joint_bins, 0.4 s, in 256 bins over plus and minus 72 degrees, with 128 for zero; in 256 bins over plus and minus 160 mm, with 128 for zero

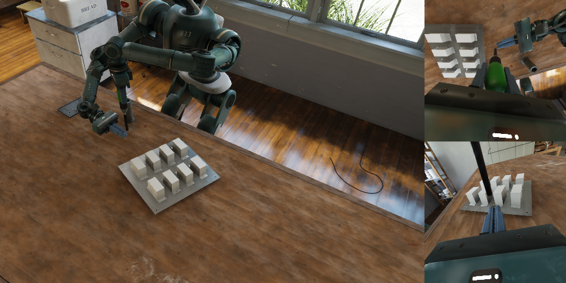R joints 62 18 -84 57 -23 58 -104, 512 70 89, -17 97 -19, 98 18 2, 2. L joints 110 23 -95 80 -72 96 33, 504 92 285, 0 0 -100, -42 -91 0, 35. Torso joints 341. Base. Camera 1138 1023 1091, -58 -44 -68, -65 76 5

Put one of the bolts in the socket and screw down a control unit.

128 125 127 124 132 129 127 0 128 128 128 128 128 128 128 1 128 128 128 128
